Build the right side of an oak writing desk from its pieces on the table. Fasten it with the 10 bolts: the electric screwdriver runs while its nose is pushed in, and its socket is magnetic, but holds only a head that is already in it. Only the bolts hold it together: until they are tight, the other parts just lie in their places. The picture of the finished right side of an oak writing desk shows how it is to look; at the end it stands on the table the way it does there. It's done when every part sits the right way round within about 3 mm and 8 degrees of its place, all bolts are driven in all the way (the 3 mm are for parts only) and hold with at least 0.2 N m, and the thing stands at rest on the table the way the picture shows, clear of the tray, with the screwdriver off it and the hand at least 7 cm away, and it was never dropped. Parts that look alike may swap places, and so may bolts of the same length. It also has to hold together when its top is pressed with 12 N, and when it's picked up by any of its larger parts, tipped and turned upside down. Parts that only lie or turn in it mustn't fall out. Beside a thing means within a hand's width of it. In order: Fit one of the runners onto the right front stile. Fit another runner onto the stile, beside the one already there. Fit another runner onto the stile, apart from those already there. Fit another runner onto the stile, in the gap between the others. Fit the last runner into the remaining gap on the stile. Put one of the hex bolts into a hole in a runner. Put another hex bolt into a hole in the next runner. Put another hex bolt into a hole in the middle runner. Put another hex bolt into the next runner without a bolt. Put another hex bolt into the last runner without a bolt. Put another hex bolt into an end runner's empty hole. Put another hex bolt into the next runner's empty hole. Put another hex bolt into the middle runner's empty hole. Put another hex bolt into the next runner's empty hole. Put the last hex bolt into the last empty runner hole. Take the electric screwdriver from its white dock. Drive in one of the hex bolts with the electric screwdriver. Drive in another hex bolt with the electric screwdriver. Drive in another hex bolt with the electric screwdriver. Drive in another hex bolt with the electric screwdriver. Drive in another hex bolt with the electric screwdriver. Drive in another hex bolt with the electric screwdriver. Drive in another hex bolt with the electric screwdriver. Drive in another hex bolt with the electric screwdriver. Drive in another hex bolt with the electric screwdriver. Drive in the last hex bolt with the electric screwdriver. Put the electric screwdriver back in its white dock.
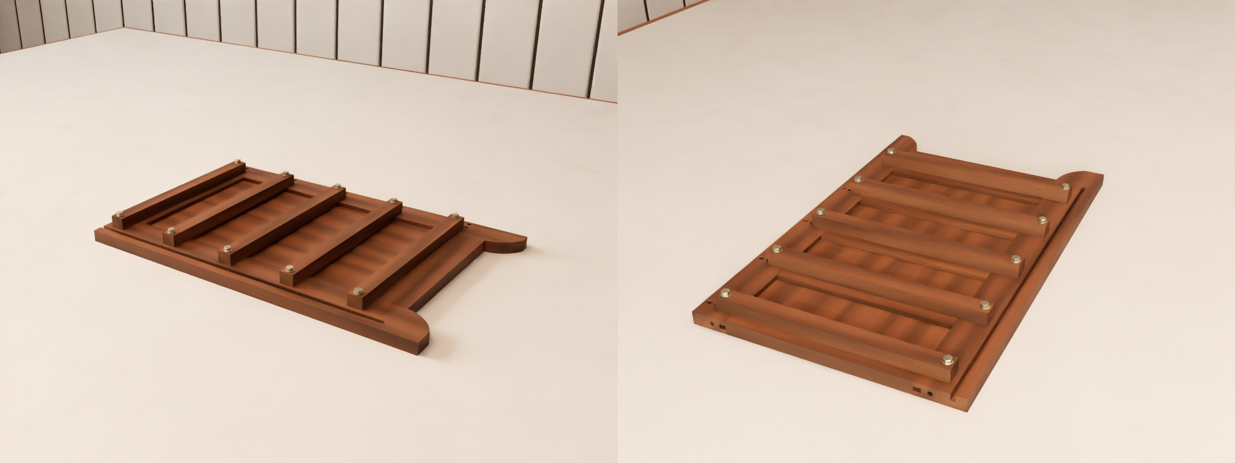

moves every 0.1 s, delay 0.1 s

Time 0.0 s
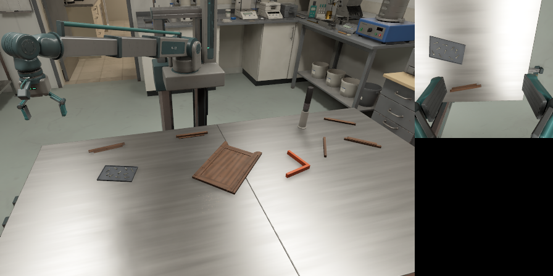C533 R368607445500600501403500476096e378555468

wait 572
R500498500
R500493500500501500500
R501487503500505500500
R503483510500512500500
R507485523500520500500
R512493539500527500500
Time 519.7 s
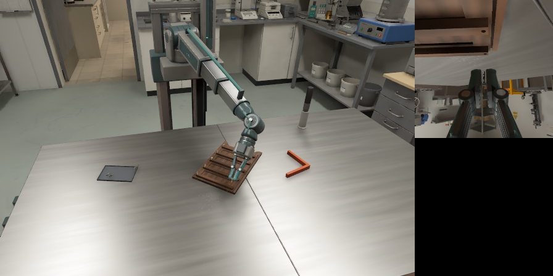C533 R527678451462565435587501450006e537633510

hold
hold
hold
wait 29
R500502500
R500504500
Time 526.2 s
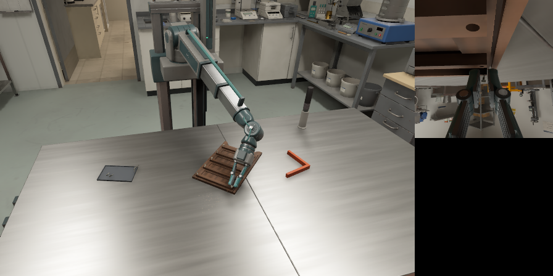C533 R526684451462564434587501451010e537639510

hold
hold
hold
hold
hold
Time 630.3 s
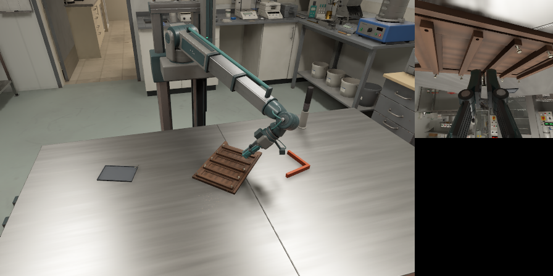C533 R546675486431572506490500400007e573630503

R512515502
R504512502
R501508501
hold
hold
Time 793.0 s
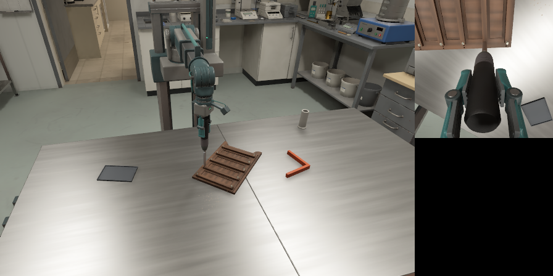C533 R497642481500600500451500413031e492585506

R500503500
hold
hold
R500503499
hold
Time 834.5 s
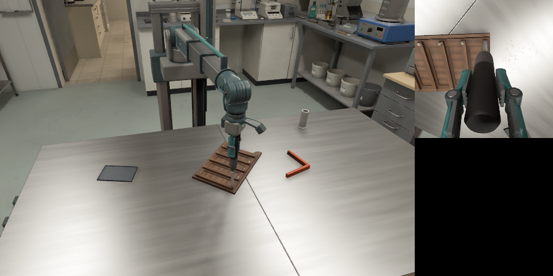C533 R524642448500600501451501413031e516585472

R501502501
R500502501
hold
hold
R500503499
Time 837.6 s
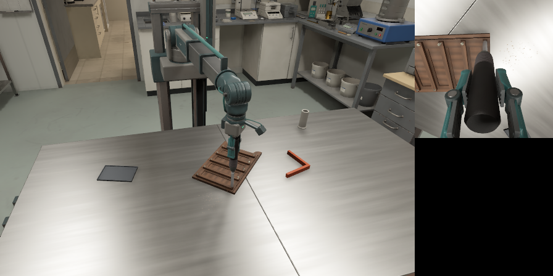C533 R524643448500600501451501413031e516586472

R500505500
hold
hold
hold
hold
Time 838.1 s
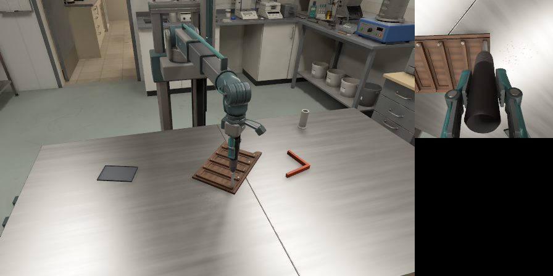C533 R524643448500600501451501413031e516586472

R500504500
hold
R500505500
hold
R500504499
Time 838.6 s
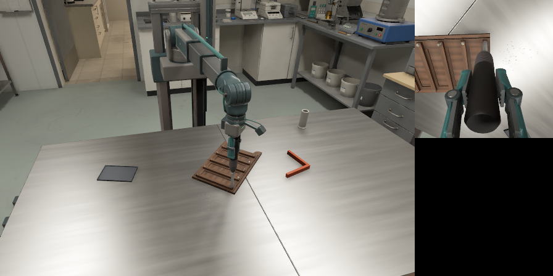C533 R524643448500600501451501413031e516587472

hold
hold
hold
hold
hold
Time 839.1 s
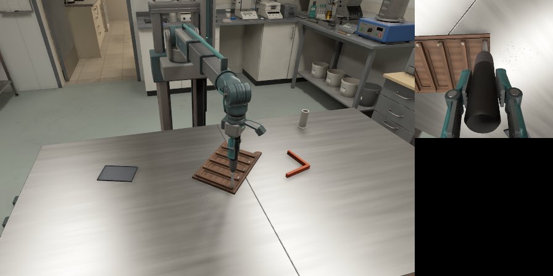C533 R524644448500600501451501413031e516587472

R500504499
hold
R500505500
hold
hold
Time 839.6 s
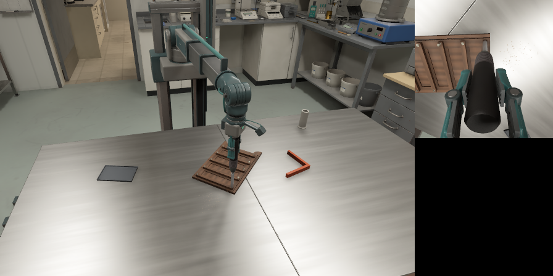C533 R524644448500600501451501413031e516587472

hold
R500504499
hold
R501504500
R500504500
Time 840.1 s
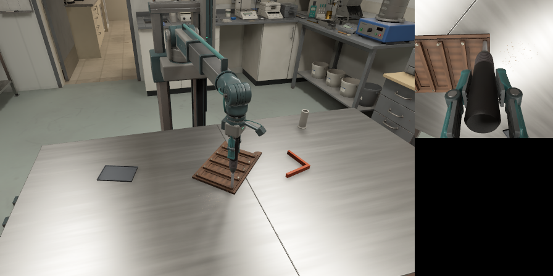C533 R524644448500600501451501413031e516587472

hold
hold
R500505499
hold
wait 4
R499505500
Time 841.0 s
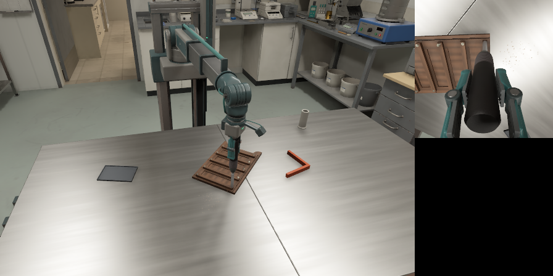C533 R524644448500600501451501413031e516587472

hold
hold
hold
hold
hold
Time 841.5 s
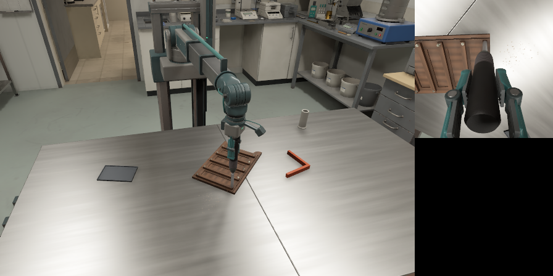C533 R524644448501600501451501413031e516587472

hold
hold
R500504499
hold
hold
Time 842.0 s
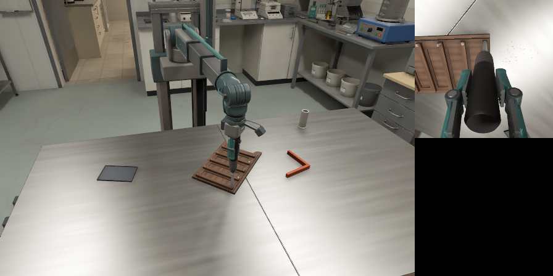C533 R524644448501600501451501413031e516587472

hold
hold
hold
hold
hold
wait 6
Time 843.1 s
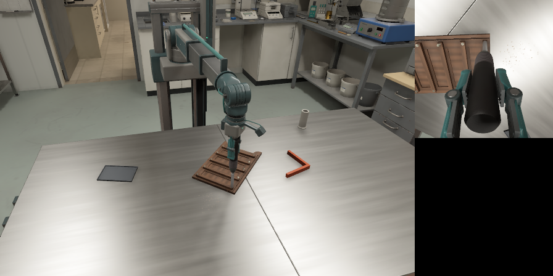C533 R524644448500600501451501413031e516587472

hold
hold
hold
hold
hold
hold
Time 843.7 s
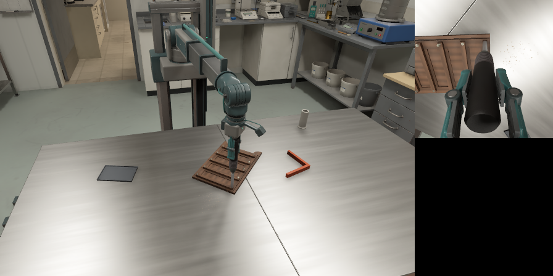C533 R524644448500600501451501413031e516587472

hold
hold
hold
hold
hold
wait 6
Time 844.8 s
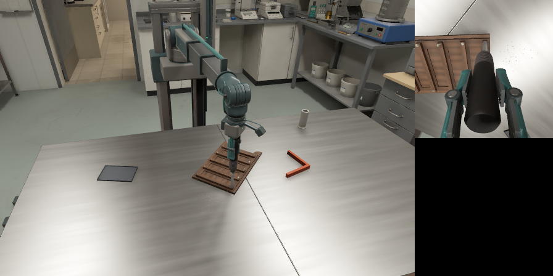C533 R524644448500600501451501413031e516587472

hold
hold
hold
hold
hold
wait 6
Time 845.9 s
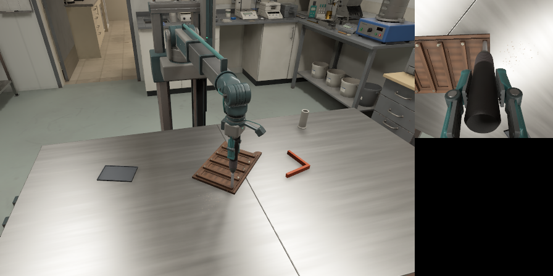C533 R524644448500600501451501413031e516587472

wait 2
R500504500
R501501503498500501500
R503499507495500502500
R507498513491500505500
R511500519487500507500
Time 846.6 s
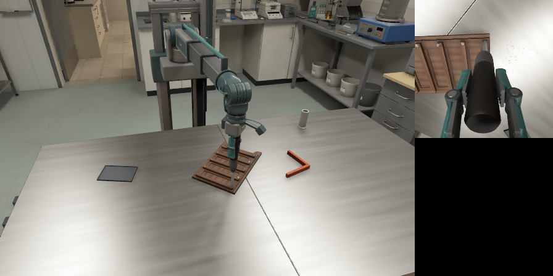C533 R525643450499600497451497413031e517586476

R514502525484500510500
R515505529481500511500
R517507531480500511500
R517509532481500511500
R515510528483500510500
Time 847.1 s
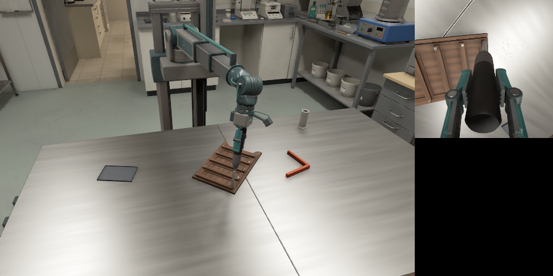C533 R531645460484595471454467418031e529591500

R512509524486500508500
R507505516492500505500
R503500508
R500493500501500500500
R498487494504500498500
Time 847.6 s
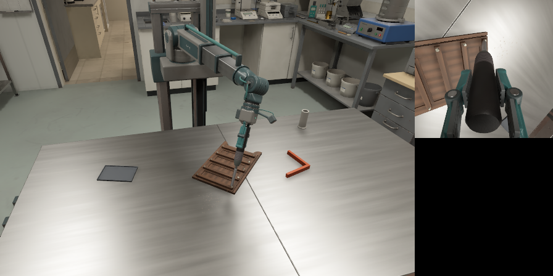C533 R533647466477589460456454422031e534595512

R496481490509500495500
R494478487513500493500
R494480486516500491500
R494483486517500490500
R495487488517500490500
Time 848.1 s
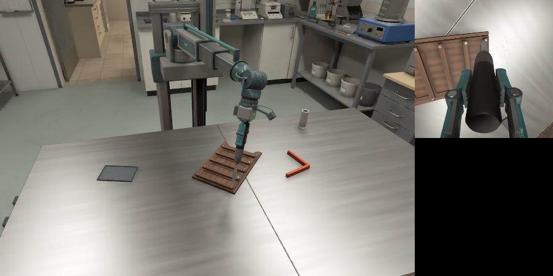C533 R532640462486596476453472416031e529586499

R495490489517500490500
R495493491517500490500
R496496493516500491500
R497499496512500493500
R498501498507500496500
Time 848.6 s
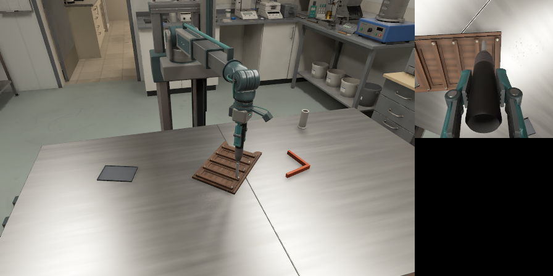C533 R530638458499600498451498413031e522582484

R499501499
hold
R500500500
hold
hold
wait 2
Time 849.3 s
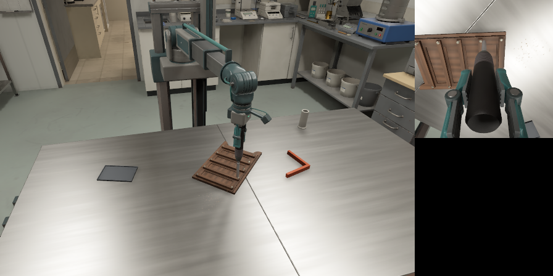C533 R530639458500600501451501413031e521582482

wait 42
R501499502
R502498504
R503499505
R504499506
R503501505
R502502504
R500503502
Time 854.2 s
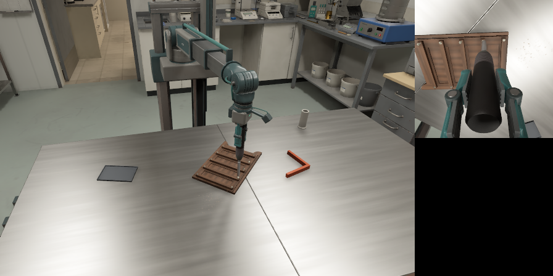C533 R531639460500600501451501413031e522582484

R500503501
R500502500
R500502500
R500502500
R499502500
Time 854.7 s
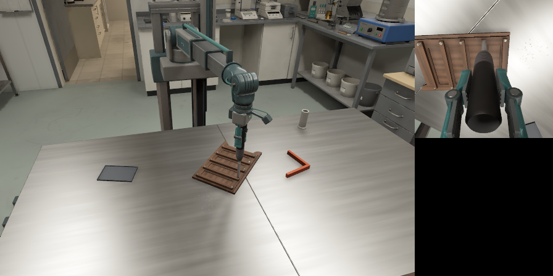C533 R531640460500600501451501413031e522584484

R499502500
hold
hold
hold
R500499501
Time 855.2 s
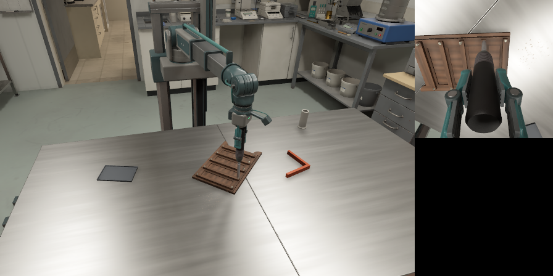C533 R531641460500600501451501413031e521584484

hold
R500499502
hold
R501500501
hold
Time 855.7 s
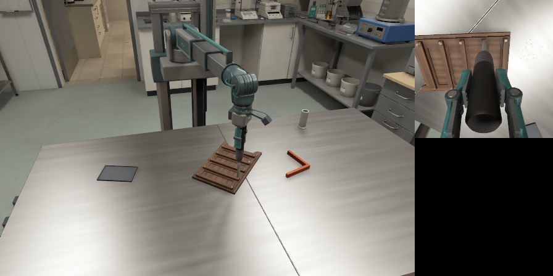C533 R531641461500600501451501413031e521584485

R500500500
R499500500
R499501500
R499502500
R500502501
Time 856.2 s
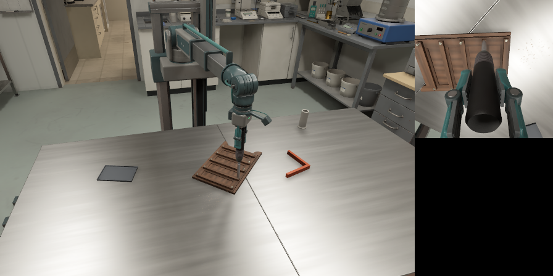C533 R531642461500600501451501413031e521585485

R500503501
hold
R500503500
hold
hold
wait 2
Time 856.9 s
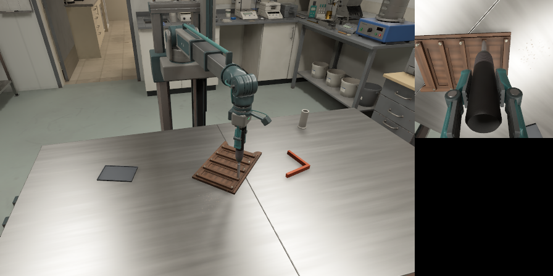C533 R531642461501600500451501413031e521585485

hold
hold
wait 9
R500503499
hold
hold
